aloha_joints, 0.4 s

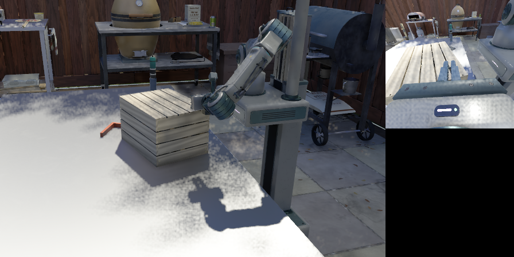R joints -79 64 -41 80 -19 104 -50, 404 278 236, 0 -98 -19, -100 0 3, 6. Torso joints 529. Base. Camera 855 1555 662, -30 -88 -37, -95 31 2
[-1.387, 1.110, -0.721, 1.401, -0.335, 1.816, -0.872, 0.06, 0.529, 0.000, 0.000, 0.000]

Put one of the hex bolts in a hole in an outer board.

[-1.379, 1.142, -0.707, 1.380, -0.323, 1.816, -0.856, 0.00, 0.529, 0.000, 0.000, 0.000]
